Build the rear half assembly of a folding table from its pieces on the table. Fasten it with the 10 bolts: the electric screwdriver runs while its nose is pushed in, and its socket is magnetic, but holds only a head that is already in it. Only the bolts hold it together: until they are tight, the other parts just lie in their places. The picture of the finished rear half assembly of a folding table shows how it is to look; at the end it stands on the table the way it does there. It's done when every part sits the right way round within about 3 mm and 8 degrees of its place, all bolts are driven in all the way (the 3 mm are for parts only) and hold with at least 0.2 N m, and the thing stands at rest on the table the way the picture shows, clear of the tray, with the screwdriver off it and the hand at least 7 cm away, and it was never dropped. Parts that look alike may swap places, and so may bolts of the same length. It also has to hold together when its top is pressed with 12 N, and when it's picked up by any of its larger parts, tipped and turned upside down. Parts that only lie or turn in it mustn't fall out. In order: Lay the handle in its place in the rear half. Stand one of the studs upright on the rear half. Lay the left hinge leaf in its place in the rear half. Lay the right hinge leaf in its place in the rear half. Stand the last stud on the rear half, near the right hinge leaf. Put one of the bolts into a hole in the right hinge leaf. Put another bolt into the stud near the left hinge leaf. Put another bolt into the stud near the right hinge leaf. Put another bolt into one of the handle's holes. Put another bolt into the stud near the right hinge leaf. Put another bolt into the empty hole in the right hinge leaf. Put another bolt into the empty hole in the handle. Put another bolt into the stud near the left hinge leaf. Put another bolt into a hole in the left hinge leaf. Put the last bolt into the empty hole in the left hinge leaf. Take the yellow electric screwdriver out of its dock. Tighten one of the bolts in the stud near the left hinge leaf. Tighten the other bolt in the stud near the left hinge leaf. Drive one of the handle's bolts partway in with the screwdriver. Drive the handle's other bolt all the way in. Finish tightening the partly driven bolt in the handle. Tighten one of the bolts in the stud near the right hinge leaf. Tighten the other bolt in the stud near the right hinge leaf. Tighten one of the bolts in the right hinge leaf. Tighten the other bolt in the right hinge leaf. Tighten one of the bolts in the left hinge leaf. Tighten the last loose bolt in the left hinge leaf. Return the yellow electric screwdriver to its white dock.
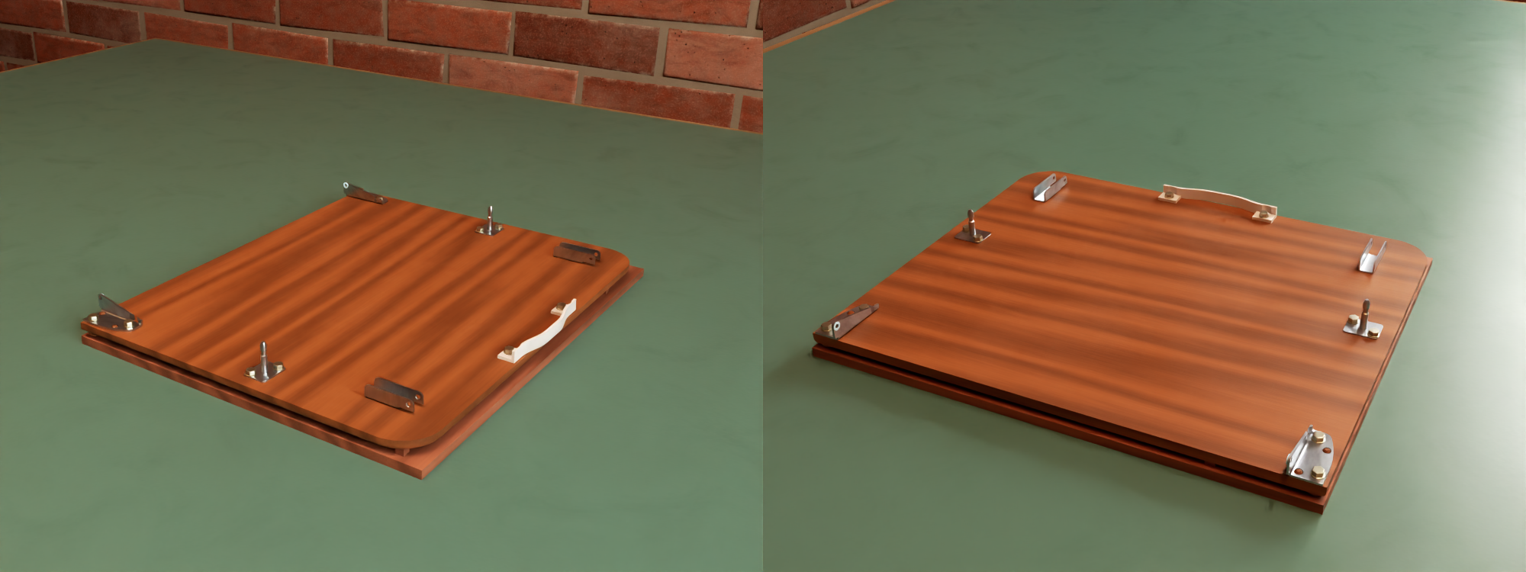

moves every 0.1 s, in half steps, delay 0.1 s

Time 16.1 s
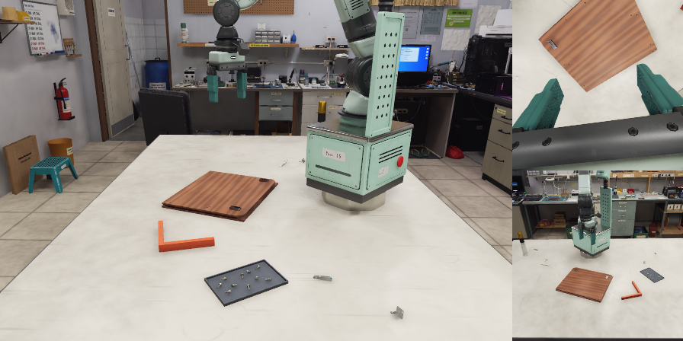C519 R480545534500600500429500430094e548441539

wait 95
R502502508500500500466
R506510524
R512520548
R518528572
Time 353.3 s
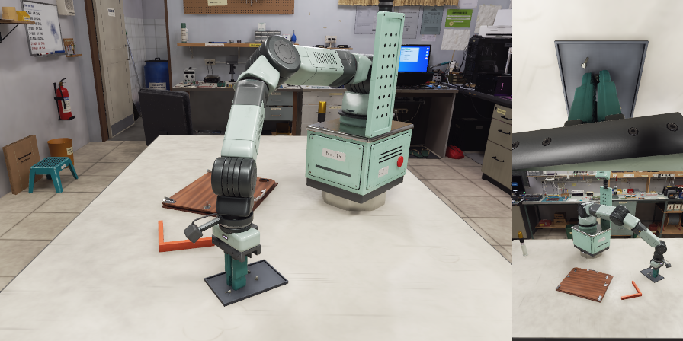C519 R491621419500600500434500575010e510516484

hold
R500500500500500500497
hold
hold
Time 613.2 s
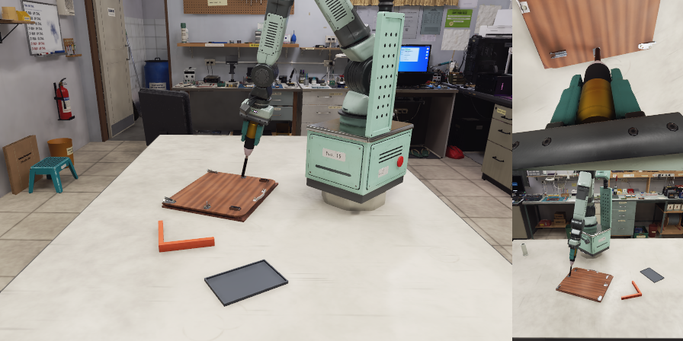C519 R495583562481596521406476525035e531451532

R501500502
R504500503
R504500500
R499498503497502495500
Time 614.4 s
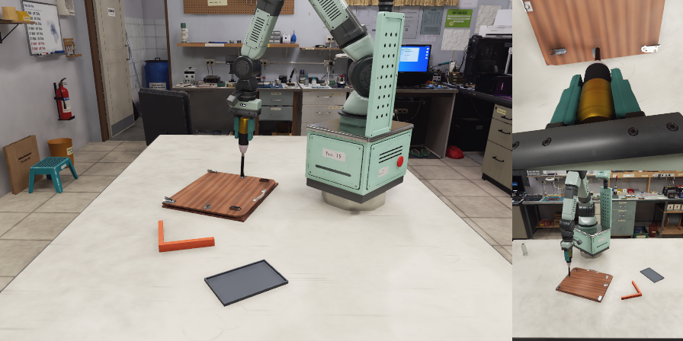C519 R490582568496600504404495528035e529452550

hold
hold
hold
hold
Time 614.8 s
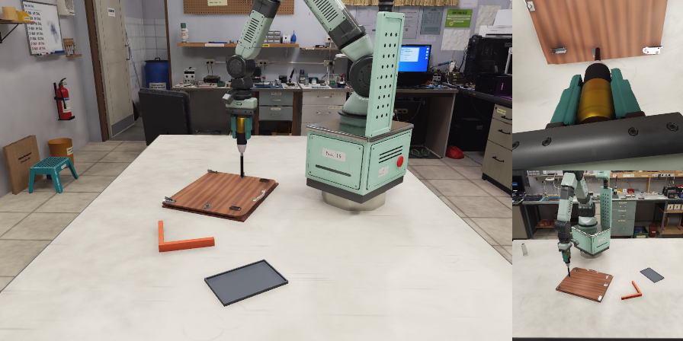C519 R488582569500600500404500528035e527454553

Re483506452
hold
hold
hold
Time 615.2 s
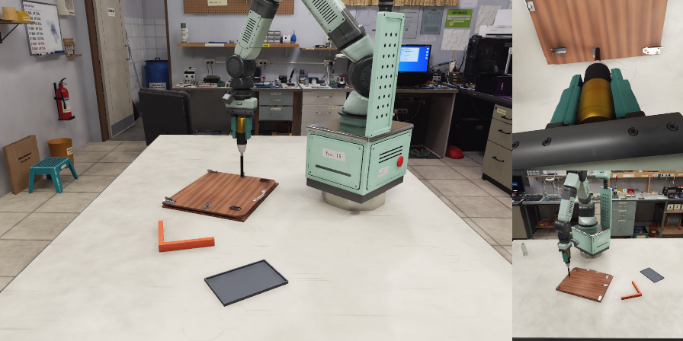C519 R488582569500600500404500528035e525455547

hold
hold
hold
hold
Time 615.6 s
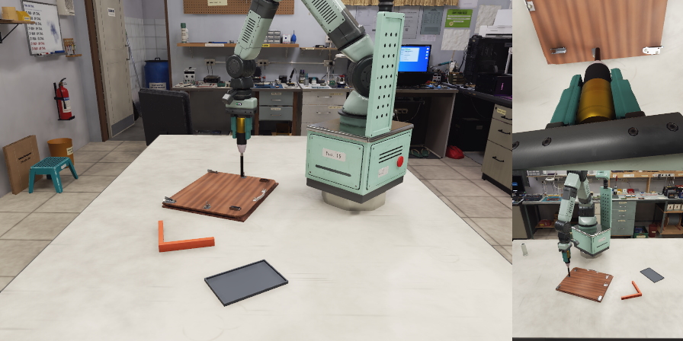C519 R488582569500600500404500528035e525455547

R498498501
hold
hold
hold
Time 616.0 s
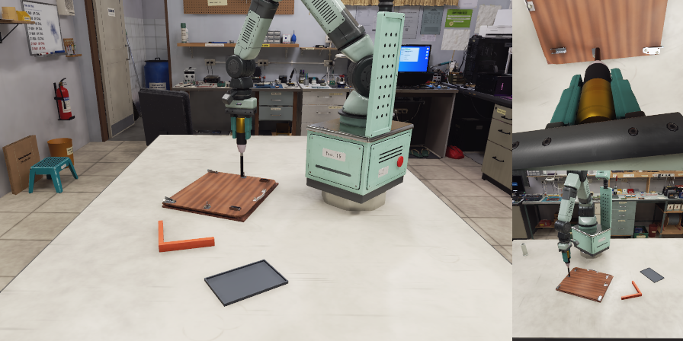C519 R488582569501600500404501528035e525455547

hold
hold
hold
hold
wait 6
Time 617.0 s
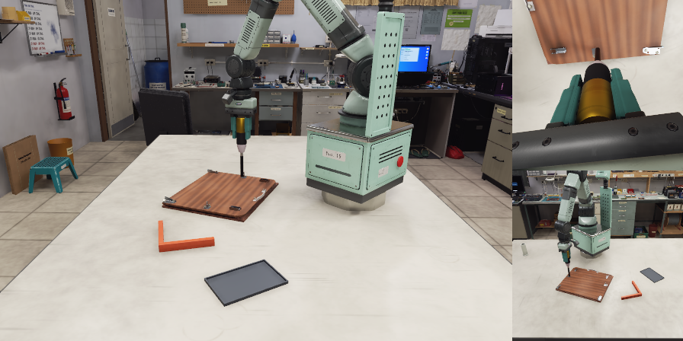C519 R488582569501600499404501528035e525455547

hold
R500500500
R500502500
R500506500
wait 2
R500504500
hold
R500506500
hold
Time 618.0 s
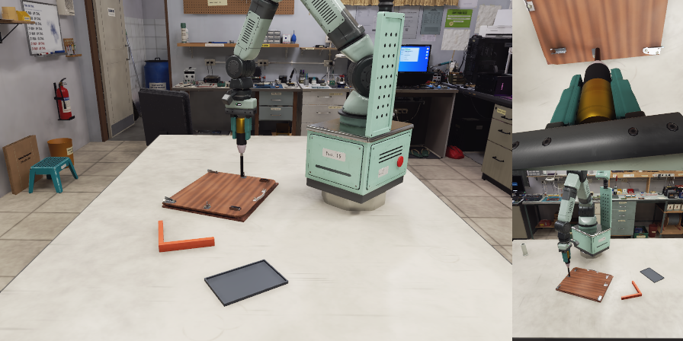C519 R488583569501600499404501528035e525455547

hold
hold
R500506500
hold
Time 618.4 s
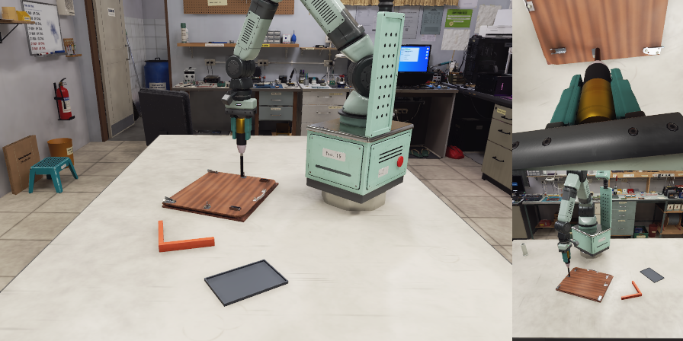C519 R488583569501600499404501528035e525455547

hold
hold
R500506500
hold
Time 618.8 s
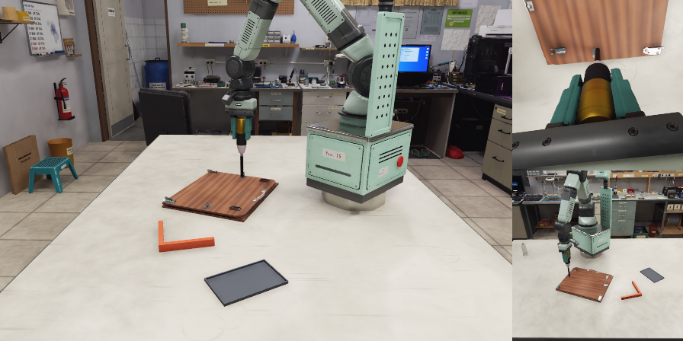C519 R488583569501600500404501528035e525455547

hold
hold
hold
hold
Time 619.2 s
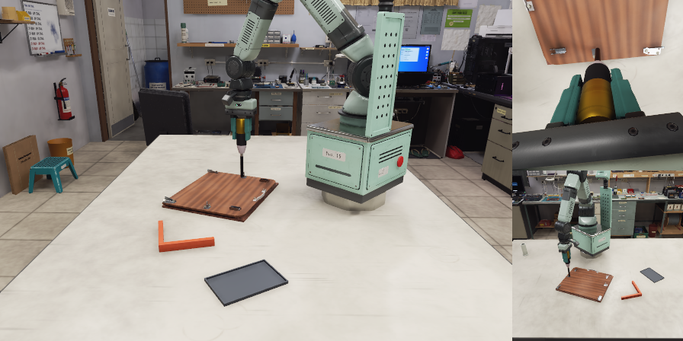C519 R488583569501600500404501528035e525455547

R500506500
hold
hold
R500506500
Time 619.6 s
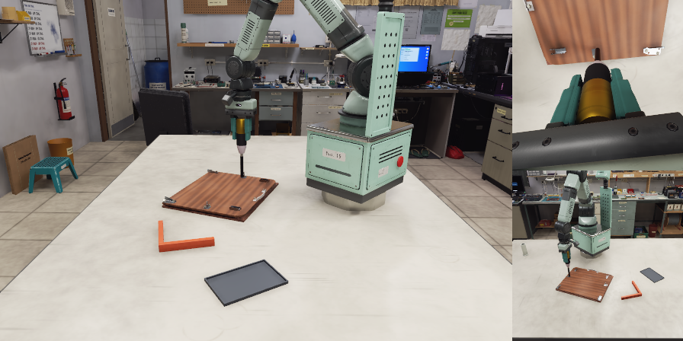C519 R488583569501600499404501528035e525455547

hold
hold
hold
hold
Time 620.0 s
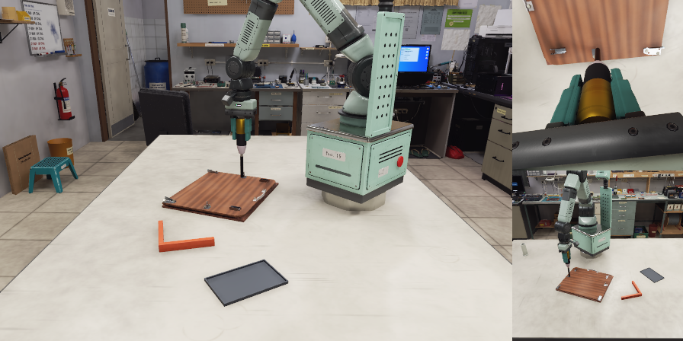C519 R488583569501600499404501528035e525455547

hold
R500506500
hold
hold
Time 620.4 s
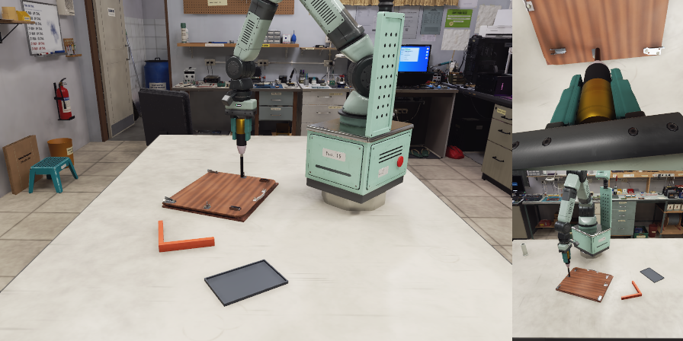C519 R488583569501600499404501528035e524456547

hold
hold
hold
R500506500
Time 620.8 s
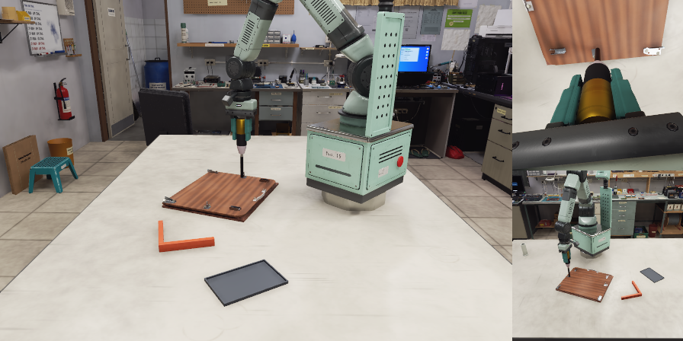C519 R488584569500600500404500528035e524455547

hold
R500506500
hold
hold
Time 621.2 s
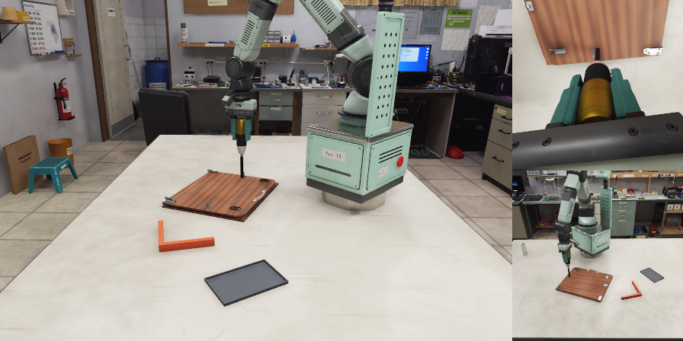C519 R488584569501600500404501528035e524456547

hold
hold
R500506500
R500506500
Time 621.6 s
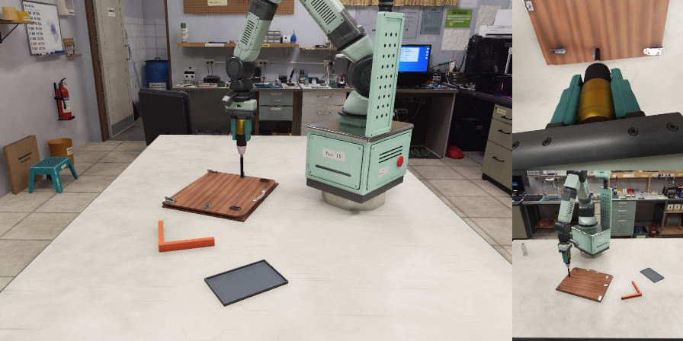C519 R488584569501600500404501528035e524456547

hold
hold
hold
hold
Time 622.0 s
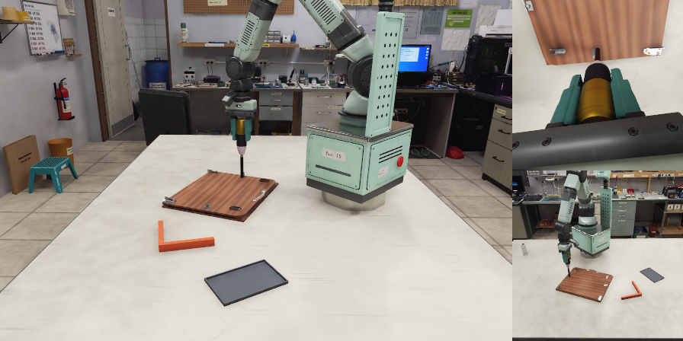C519 R488584569501600500404501528035e524456547

hold
hold
hold
hold
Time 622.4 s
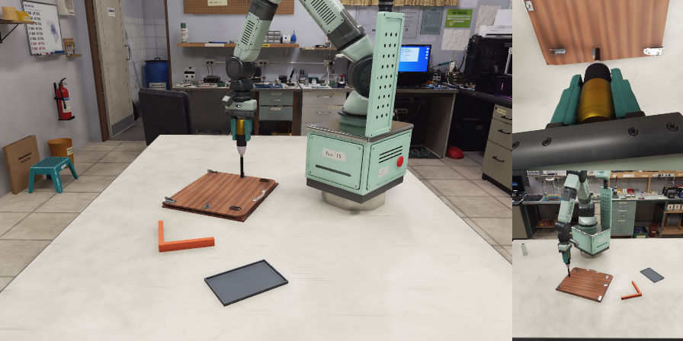C519 R488584569501600500404501528035e524456547

hold
hold
R500504500501498502500
R500500500501494502500
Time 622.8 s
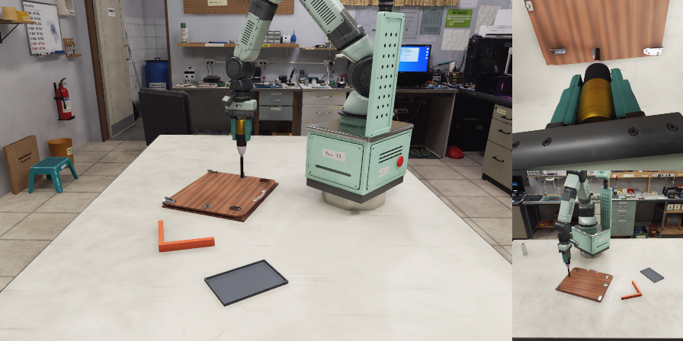C519 R488584569501600500404501528035e524456547

R500498500501492502500
R500496500500492500500
R500494500500492500500
R500490500
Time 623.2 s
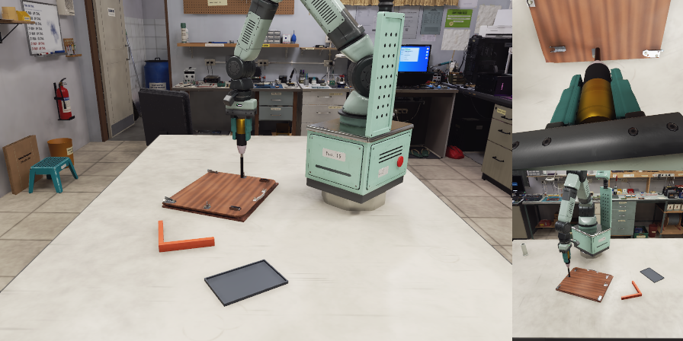C519 R488583569500600500403500523035e525455547

R500486500
hold
hold
hold
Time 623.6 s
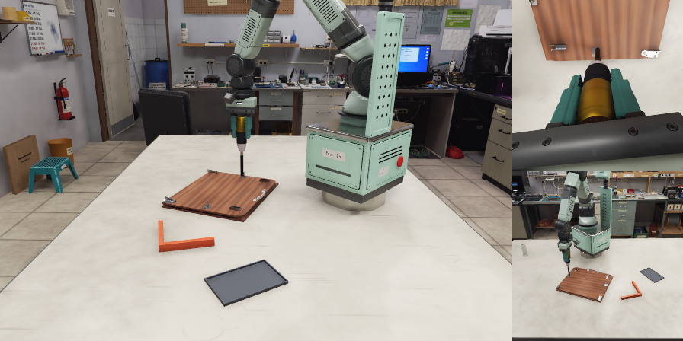C519 R488582569500600500402500521035e526454547

hold
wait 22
R500496500
R500480500
R503464496
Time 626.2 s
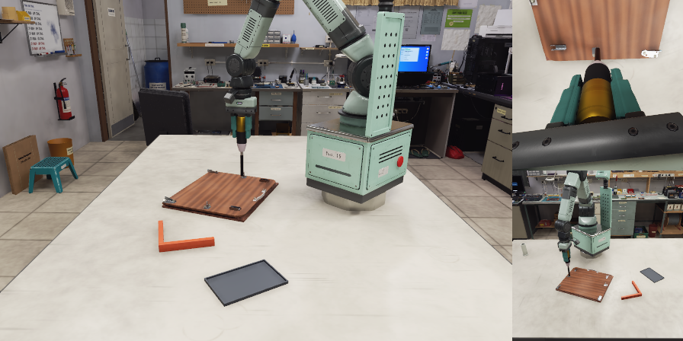C519 R488581569500600500402500521035e526454547

R519468472
R538478443
R549488426
R551494421498500501500
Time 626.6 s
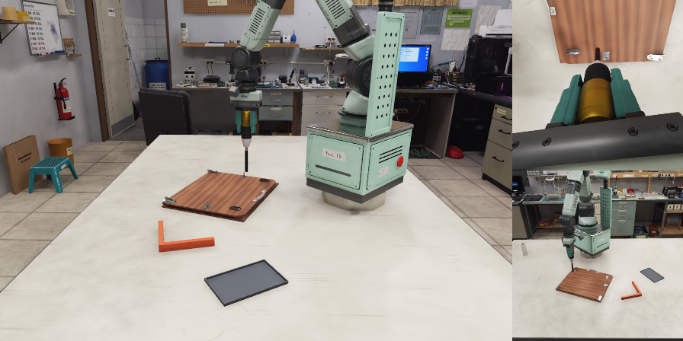C519 R494575561500600500402500521035e533449543

R548500424
R544502433
R536504444
R527504456
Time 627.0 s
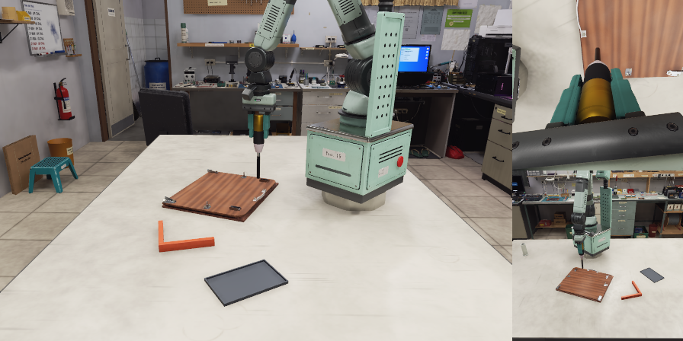C519 R503576545500600499402500521035e540445536

R518502470
R513502482
R509500491
hold
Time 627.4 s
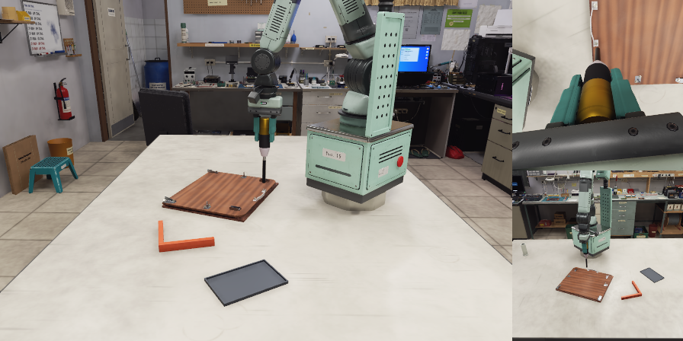C519 R507577539500600499402500521035e542444533

hold
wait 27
R499500498
R499506494
R497514490
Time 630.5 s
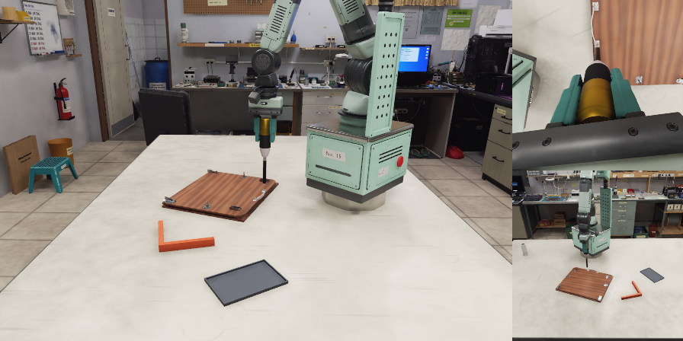C519 R507577539500600499402500521035e542444532

R498516492
R500514496
R501510497
R500506500
